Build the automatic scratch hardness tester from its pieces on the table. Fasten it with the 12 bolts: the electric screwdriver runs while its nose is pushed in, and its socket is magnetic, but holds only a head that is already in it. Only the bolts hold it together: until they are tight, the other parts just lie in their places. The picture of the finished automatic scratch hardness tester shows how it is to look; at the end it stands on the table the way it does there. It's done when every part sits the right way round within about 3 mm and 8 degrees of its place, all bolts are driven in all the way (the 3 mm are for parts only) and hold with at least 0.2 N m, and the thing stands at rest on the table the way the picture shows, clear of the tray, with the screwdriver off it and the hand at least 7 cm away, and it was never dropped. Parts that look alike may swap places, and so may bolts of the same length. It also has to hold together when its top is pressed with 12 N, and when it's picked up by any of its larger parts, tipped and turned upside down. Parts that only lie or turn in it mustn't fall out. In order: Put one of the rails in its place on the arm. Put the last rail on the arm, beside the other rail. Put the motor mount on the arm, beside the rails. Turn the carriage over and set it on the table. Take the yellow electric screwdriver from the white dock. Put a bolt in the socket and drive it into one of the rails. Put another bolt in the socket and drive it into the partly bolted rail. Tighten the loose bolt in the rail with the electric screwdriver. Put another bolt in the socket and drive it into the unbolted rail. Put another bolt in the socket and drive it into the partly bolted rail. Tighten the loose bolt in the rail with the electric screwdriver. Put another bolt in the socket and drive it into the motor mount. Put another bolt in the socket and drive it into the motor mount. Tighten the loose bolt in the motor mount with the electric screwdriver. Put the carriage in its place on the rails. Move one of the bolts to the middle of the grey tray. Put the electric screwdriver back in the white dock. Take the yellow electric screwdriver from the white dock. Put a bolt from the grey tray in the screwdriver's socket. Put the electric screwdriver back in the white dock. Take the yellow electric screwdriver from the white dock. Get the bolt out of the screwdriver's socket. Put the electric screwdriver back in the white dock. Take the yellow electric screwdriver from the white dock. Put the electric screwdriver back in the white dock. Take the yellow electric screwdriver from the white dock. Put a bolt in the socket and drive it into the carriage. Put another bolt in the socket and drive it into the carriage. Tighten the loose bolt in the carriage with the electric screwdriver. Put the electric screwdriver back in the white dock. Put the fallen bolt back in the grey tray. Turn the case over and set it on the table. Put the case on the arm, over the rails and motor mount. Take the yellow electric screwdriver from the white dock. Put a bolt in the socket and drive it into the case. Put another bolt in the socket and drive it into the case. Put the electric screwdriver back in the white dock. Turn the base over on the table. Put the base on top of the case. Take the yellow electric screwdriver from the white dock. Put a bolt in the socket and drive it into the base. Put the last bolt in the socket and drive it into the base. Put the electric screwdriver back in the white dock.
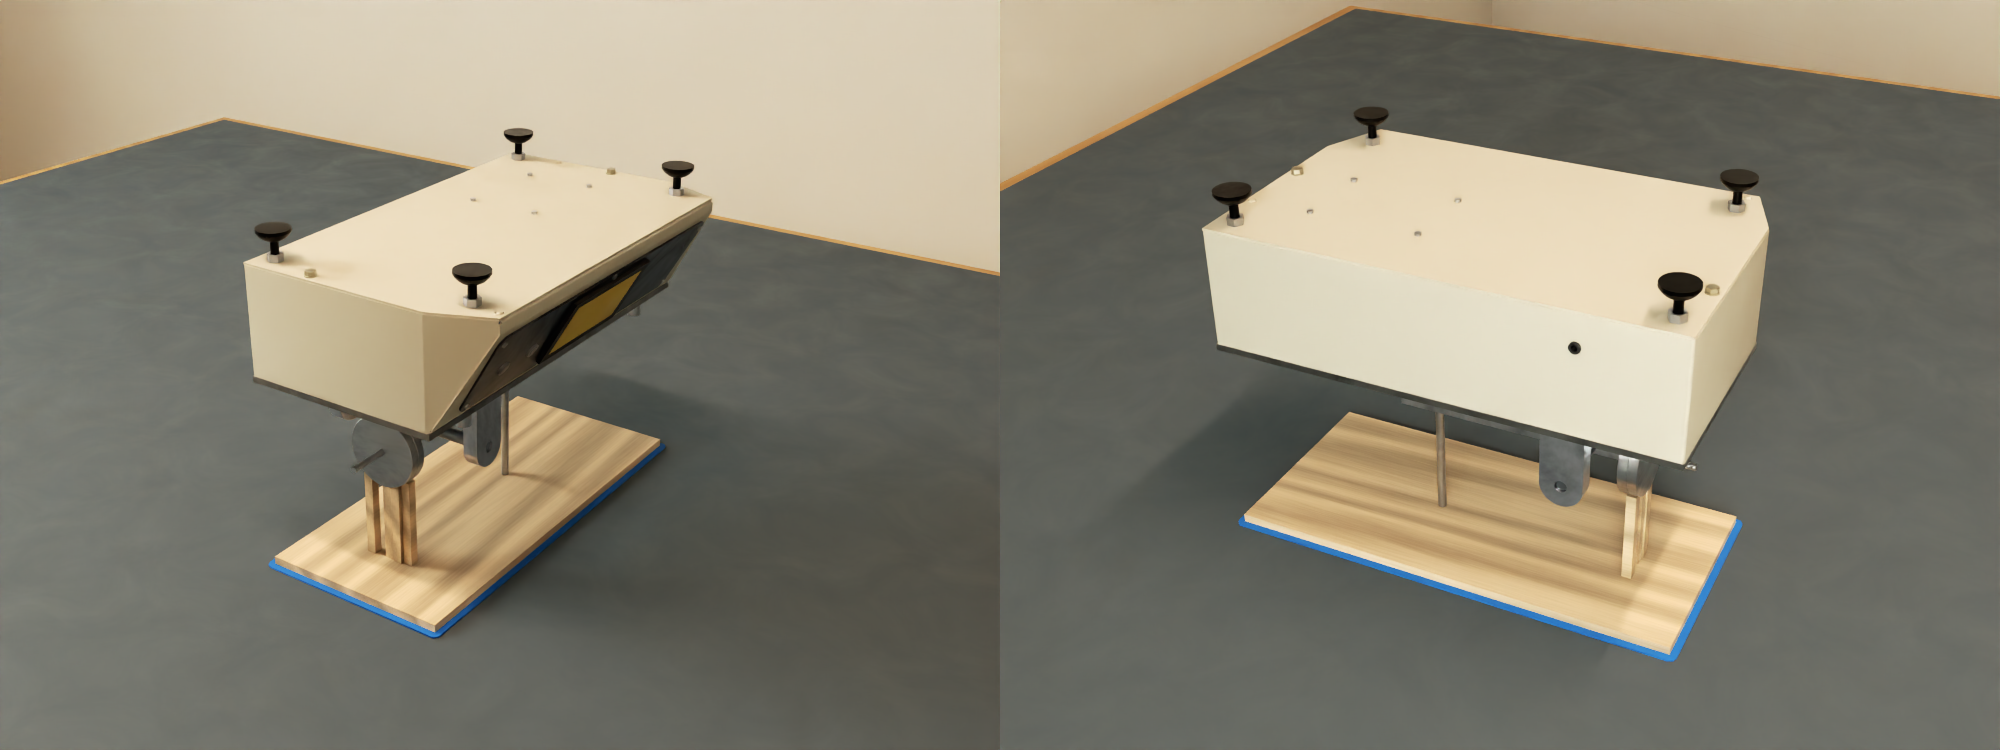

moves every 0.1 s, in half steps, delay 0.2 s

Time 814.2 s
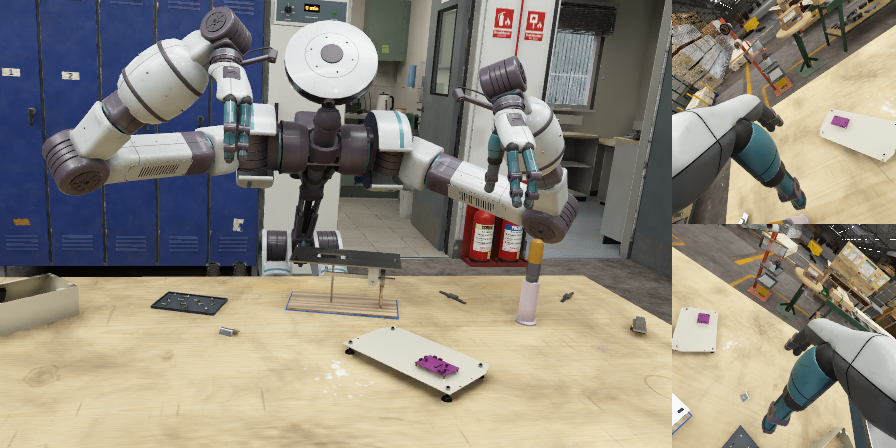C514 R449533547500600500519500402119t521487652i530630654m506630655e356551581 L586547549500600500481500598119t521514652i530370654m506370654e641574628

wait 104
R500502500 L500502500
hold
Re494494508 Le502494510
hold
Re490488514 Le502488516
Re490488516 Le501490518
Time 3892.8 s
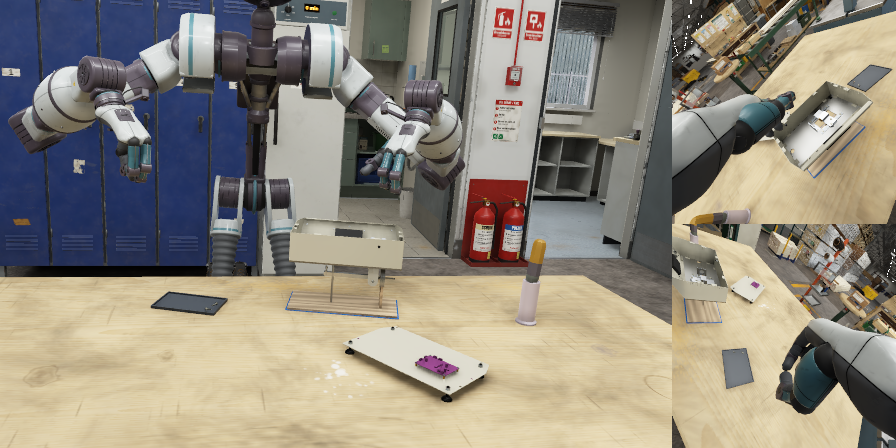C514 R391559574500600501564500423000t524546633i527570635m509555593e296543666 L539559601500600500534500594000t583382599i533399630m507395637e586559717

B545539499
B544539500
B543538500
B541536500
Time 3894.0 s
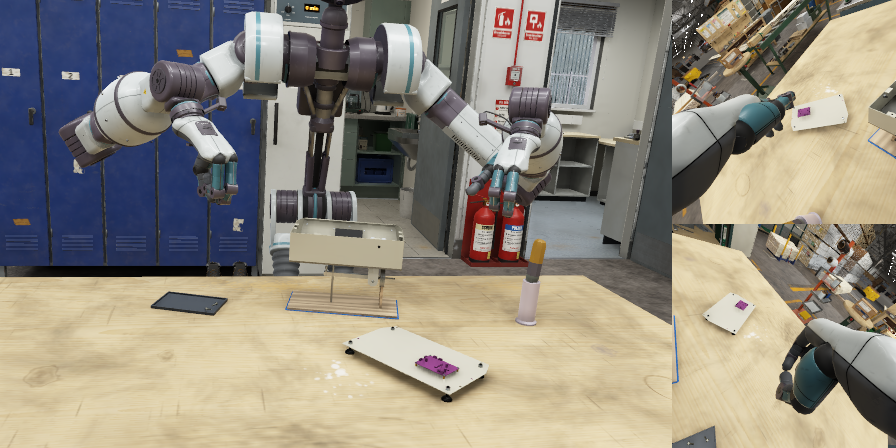C514 R443559532500600501564501423000t524546633i527570635m509555593e347543625 L591560560500600500534500594000t583382599i533399630m507395637e638559676

B511510499
B506505500
hold
hold
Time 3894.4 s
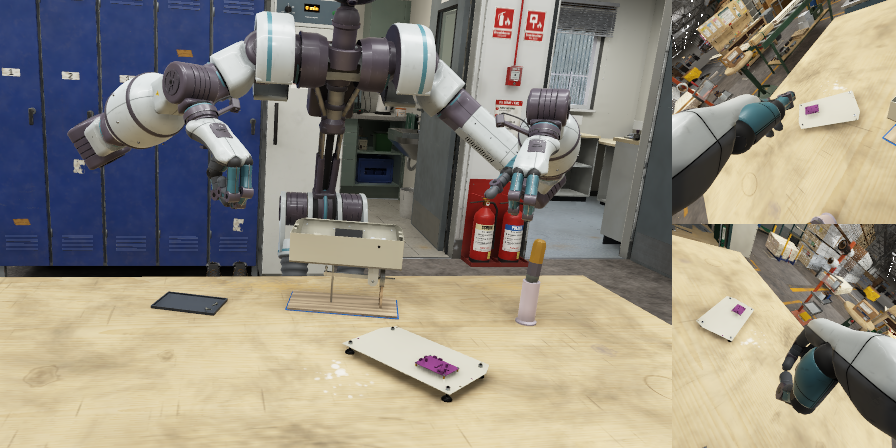C514 R450559527500600501564501423000t524546633i527570635m509555593e355543619 L598560554500600500534500594000t583382599i533399630m507395637e645559670

hold
hold
hold
hold
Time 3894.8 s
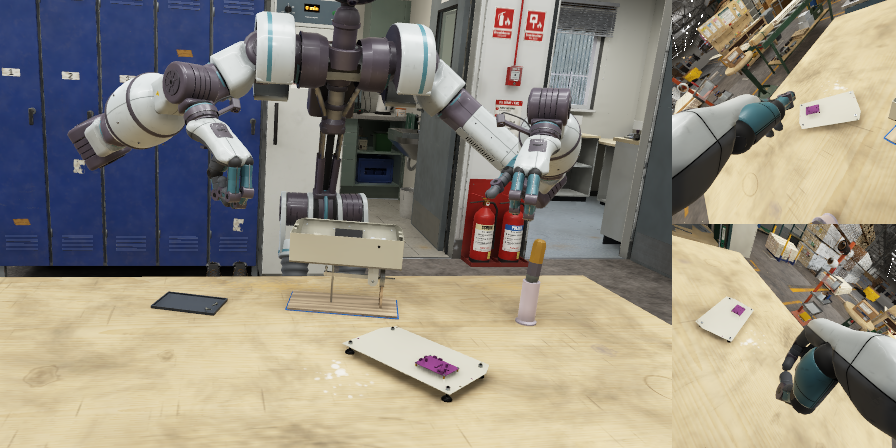C514 R450559527500600501564500423000t524546633i527570635m509555593e355543619 L598559554500600500534500594000t583382599i533399630m507395637e646559670

hold
hold
hold
hold
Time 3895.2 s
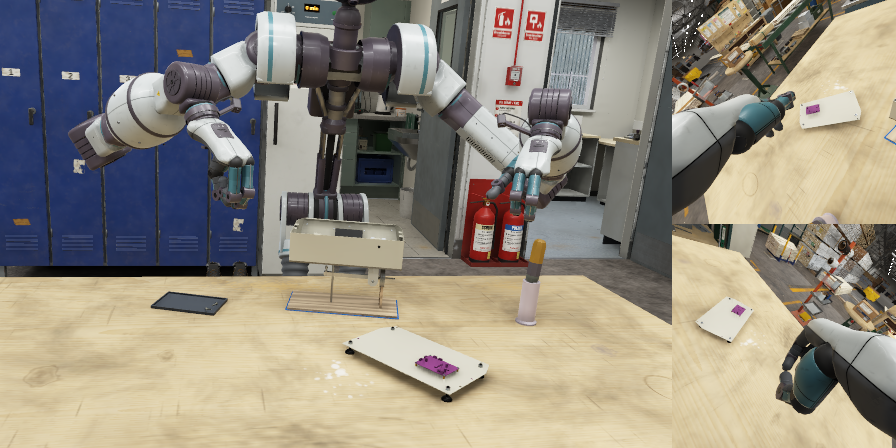C514 R450559527500600501564500423000t524546633i527570635m509555593e355543619 L599559554500600500534500594000t583382599i533399630m507395637e646559670

hold
hold
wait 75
R504502499t500497500i500503500
R517508495502500500500t500493500i499507500
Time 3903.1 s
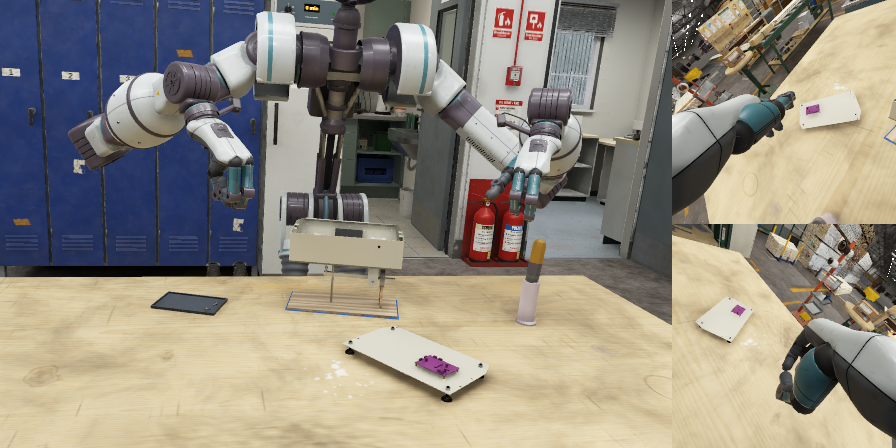C514 R450559527500600501564500423000t524546633i527570635m509555593e355543619 L598559554500600500534500594000t583382599i533399630m507395637e646559670

R537516488504500501500t500490500i499510500
R560526482506498503500t500489501i499511500
R577534477506498503500t500489501i499511500
R590538473508498503500t500489500i498511500
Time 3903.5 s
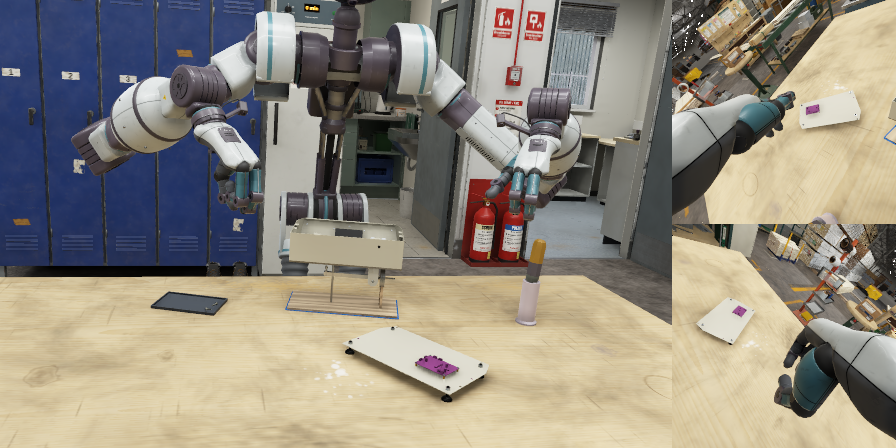C514 R455561525500600503564502423007t524539633i526578635m509555593e358545616 L598559554500600500534500594000t583382599i533399630m507395637e646559670

R594538472508498503500t500491501i499508500
R596538472507498505500t500494500
R594540474507498505500
R596542474506498503500t500499499
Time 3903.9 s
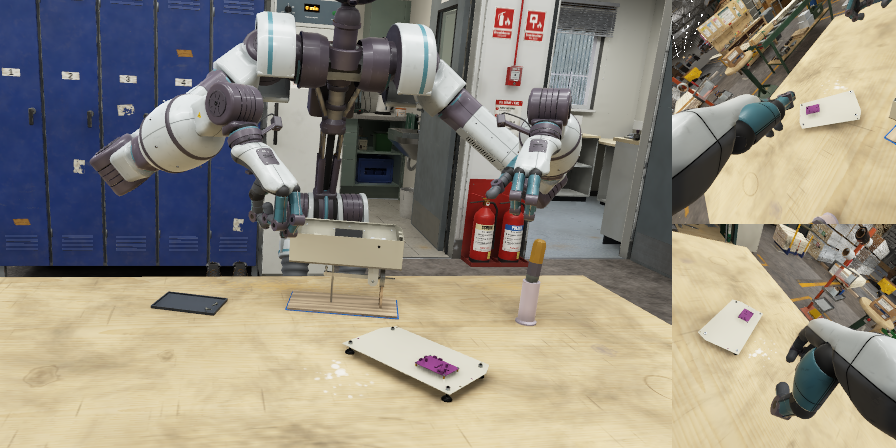C514 R474569520497600509566508425026t524526634i525591635m509555593e374554603 L598559554500600500534500594000t583382599i533399630m507395637e646559670

R594542474506498503500
R594540474506498503500
R592538472508500503500
R592542472508500503500
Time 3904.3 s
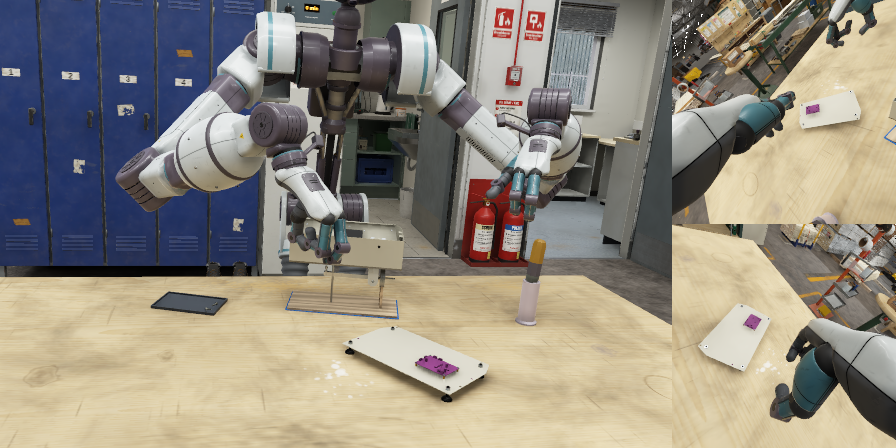C514 R494578514494599514566515427028t524525633i525591635m509555593e393560591 L598559554500600500534500594000t583382599i533399630m507395637e646559670

R594542472506498503500
R595542470506498503500
R593542470506498503500
R592542472506498503500
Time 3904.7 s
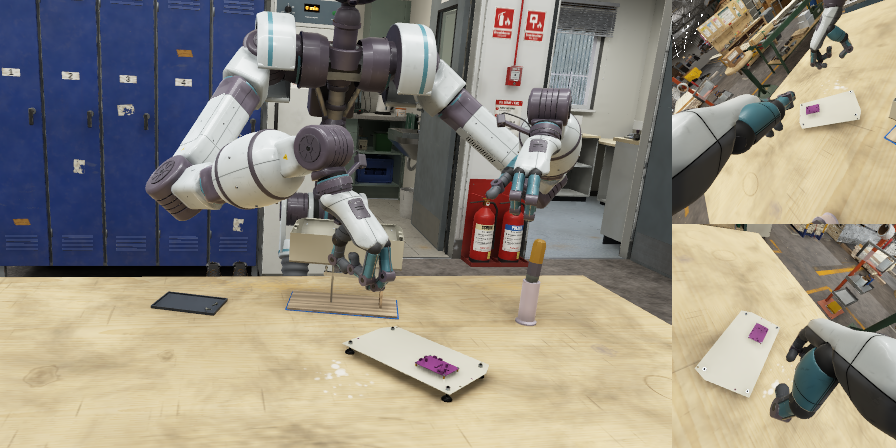C514 R514587509491597521566522428028t524525633i525591635m509555593e413562583 L598559554500600500534500594000t583382599i533399630m507395637e646559670

R592542473506498503500
R594542472506498503500
R594542474506498503500
R594542474506500503500
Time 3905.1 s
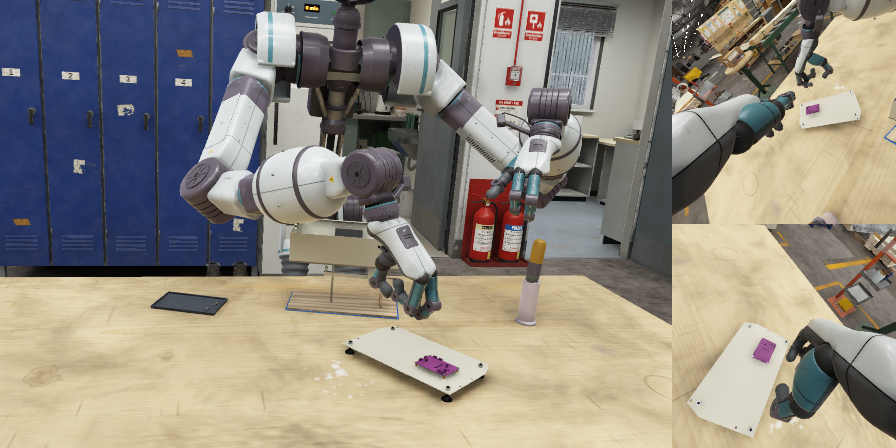C514 R534596503487596527567528431028t524525633i525591635m509555593e433561576 L598559554500600500534500594000t583382599i533399630m507395637e646559670

R592540473504500503500
R589542477504498503500
R577536479504498501500
R556528483502500500500
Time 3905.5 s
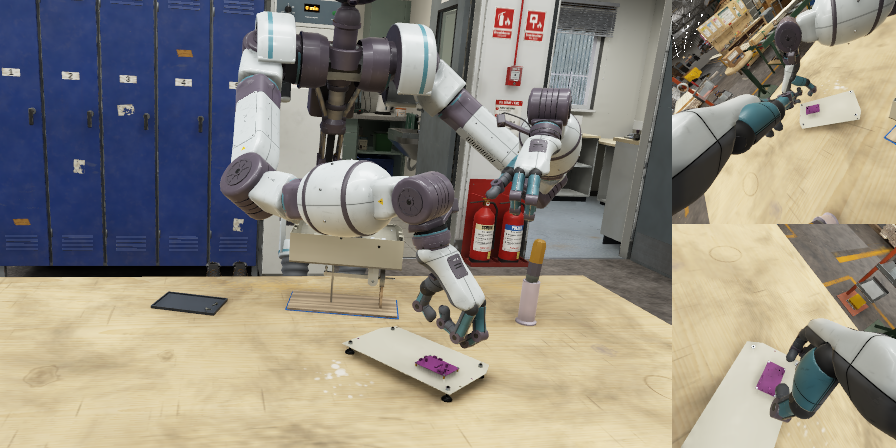C514 R553604497484593532566534433028t524525633i525591635m509555593e456556572 L598559554500600500534500594000t583382599i533399630m507395637e646559670

R532518489500500500500
hold
R500502498
hold
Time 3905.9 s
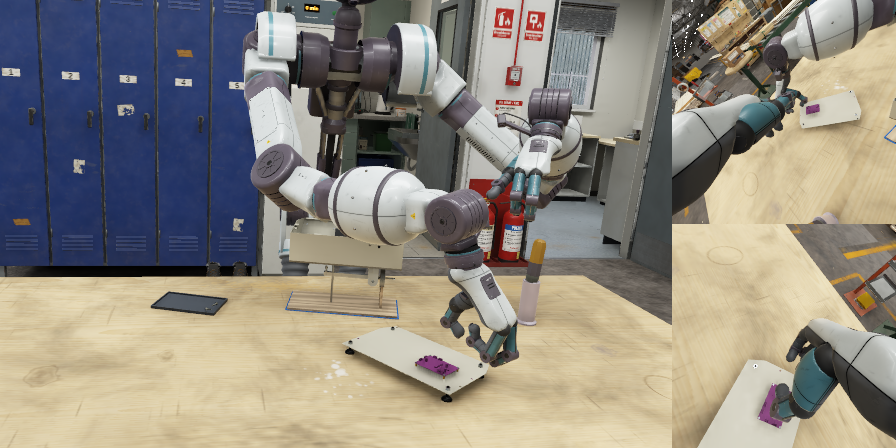C514 R564609495482592534567537435028t524525633i525591635m509555593e473550570 L599559554500600500534500594000t583382599i533399630m507395637e646559670

hold
hold
hold
hold
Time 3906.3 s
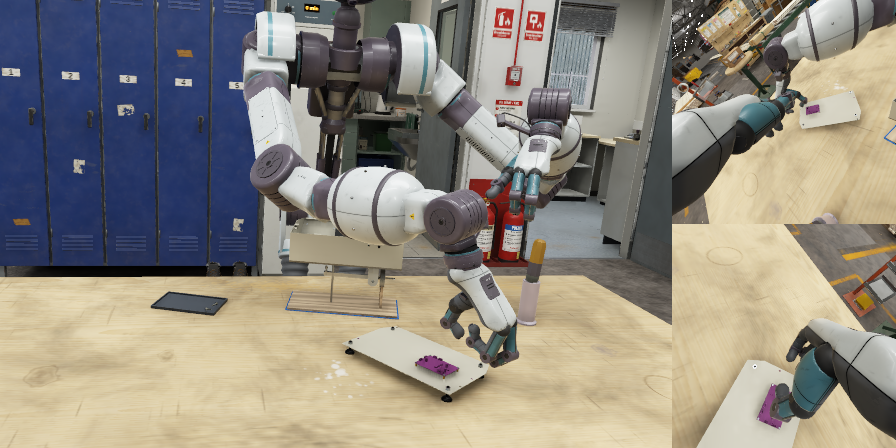C514 R564609495483593534567536435028t524525633i525591635m509555593e472550570 L598559554500600500534500594000t583382599i533399630m507395637e646559670

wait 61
R500508500
R498520502
R497538504
R499552504
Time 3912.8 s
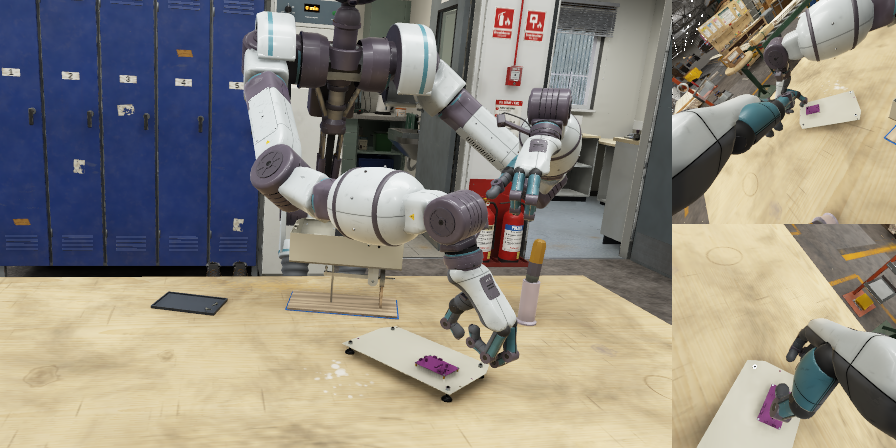C514 R564610495483593533567536435028t524525633i525591635m509555593e472551570 L598559554500600500534500594000t583382599i533399630m507395637e646559670

R499554504
R498542502
R498528500500502500500
R498516498
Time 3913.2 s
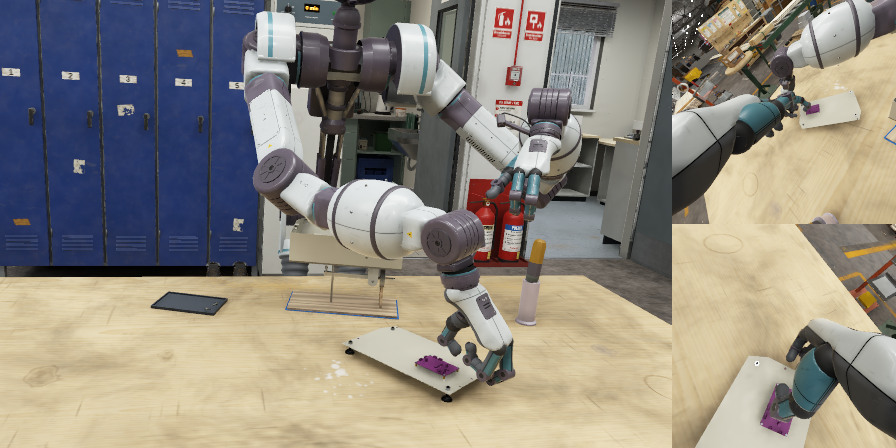C514 R564620495483593534567536435028t524525633i525591635m509555593e474553573 L598559554500600500534500594000t583382599i533399630m507395637e646559670

R498508500
hold
R500504500
hold
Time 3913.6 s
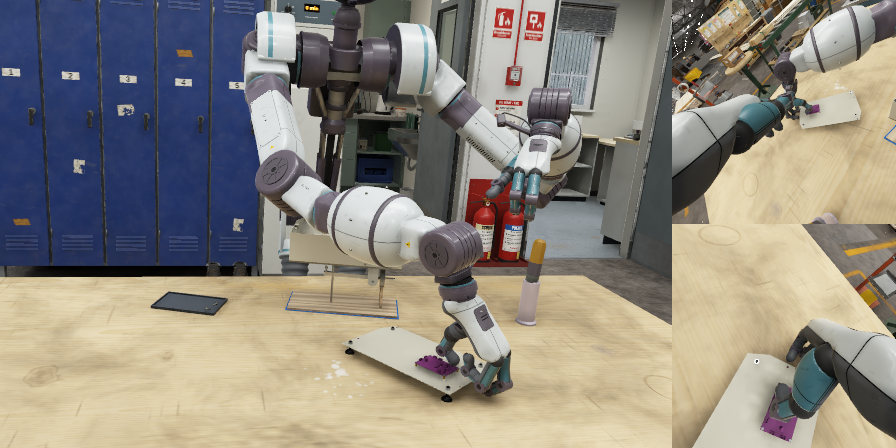C514 R563624495483593534566536434028t524524633i525591635m509555593e475554573 L598559554500600500534500594000t583382599i533399630m507395637e646559670

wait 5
Rt500501501
hold
Rt499501501
hold
R500504500
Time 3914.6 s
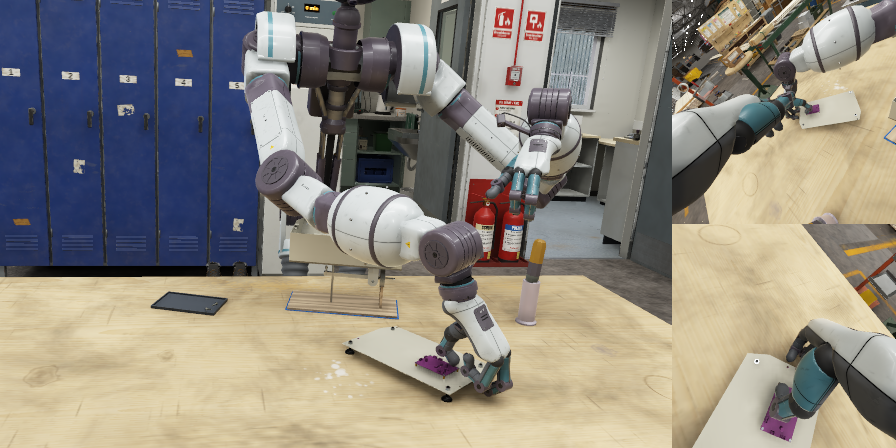C514 R563623495483593534566536434028t524525633i525591635m509555593e475554573 L598559554500600500534500594000t583382599i533399630m507395637e646559670

hold
hold
R498502500
hold
R500504500
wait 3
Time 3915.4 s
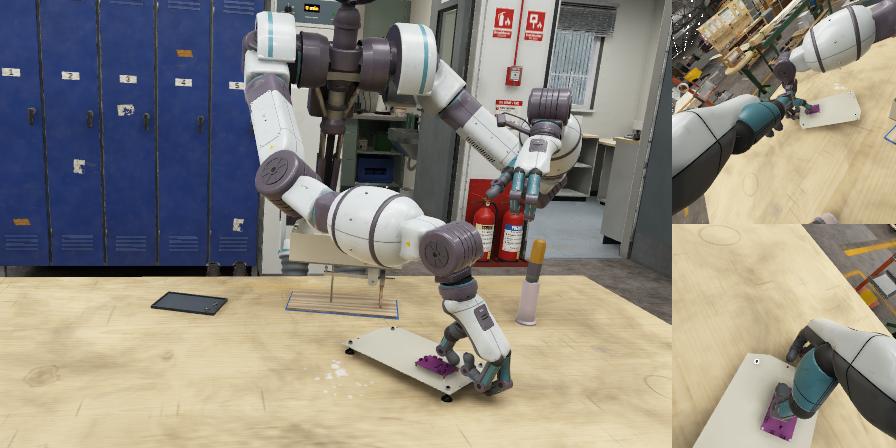C514 R563623495483593534566536434028t524525634i525591635m509555593e475554573 L598559554500600500534500594000t583382599i533399630m507395637e646559670

hold
Re508512512
hold
Rt500500499
hold
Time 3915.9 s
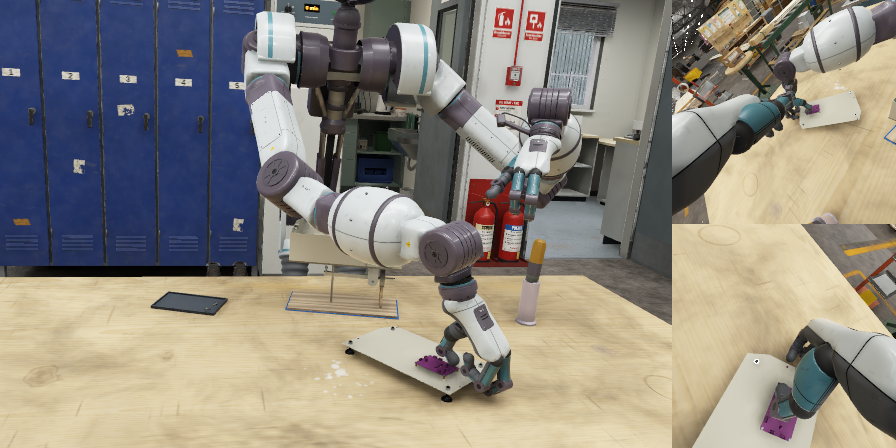C514 R563623495483592534566536434027t523525633i525591635m509555593e476554574 L598559554500600500534500594000t583382599i533399630m507395637e646559670

Rt501499500
hold
hold
hold
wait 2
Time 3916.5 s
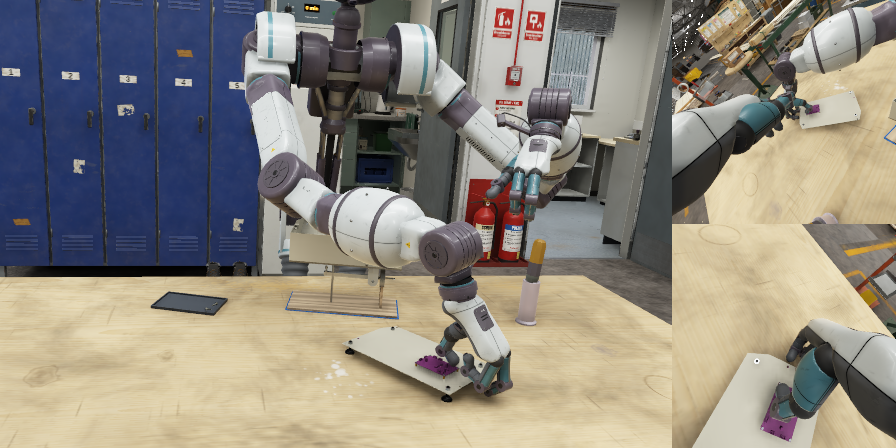C514 R563624495483592534566536434028t524525633i525591635m509555593e476555575 L598559554500600500534500594000t583382599i533399630m507395637e646559670

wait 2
Rt501500501
R498502500
R498502502498500500500e489498496
R495502503
R495502503e481500493
R493502505t500499501
R491502506
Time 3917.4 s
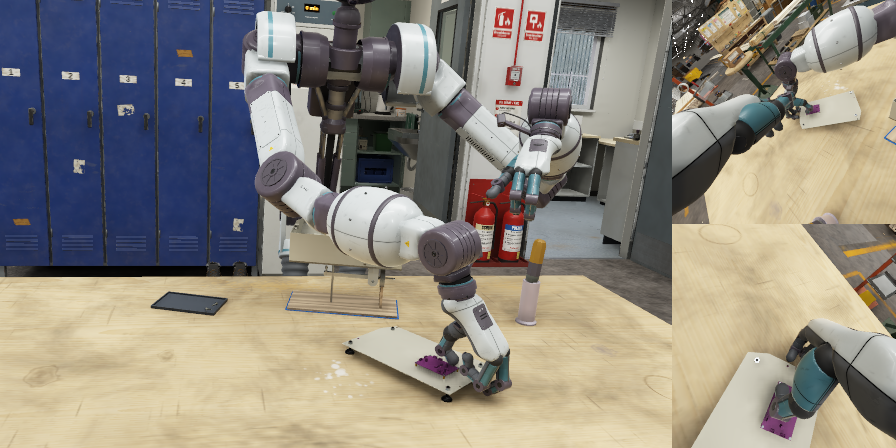C514 R563623496483593533566536434027t525525633i525591635m509555593e475555574 L598559554500600500534500594000t583382599i533399630m507395637e646559670

R490504508
R490504508
R490504508
R490504508
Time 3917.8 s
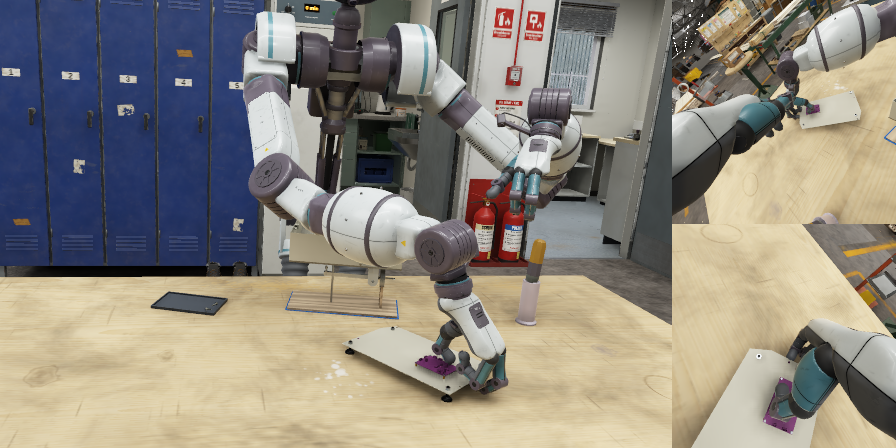C514 R561623497483593533566536434028t525525633i525593635m509555593e471556574 L598559554500600500534500594000t583382599i533399630m507395637e646559670

R491504506t499499501i500496499
R491502506
R493498505t499499501i500495499
R493490505i500494499
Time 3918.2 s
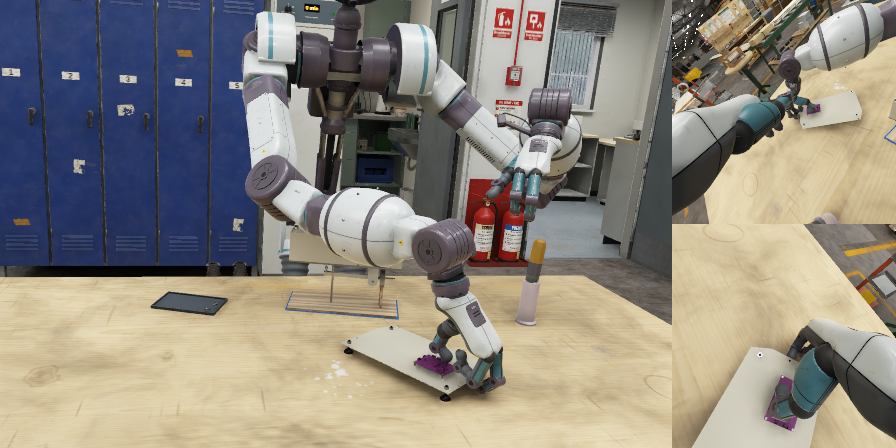C514 R560623498483593533566536434030t525525633i524595636m509555593e469557574 L598559554500600500534500594000t583382599i533399630m507395637e646559670

R495476505
R495464505i500497499m500500499
R493458507t500501499i500500499
R491454507i500500499
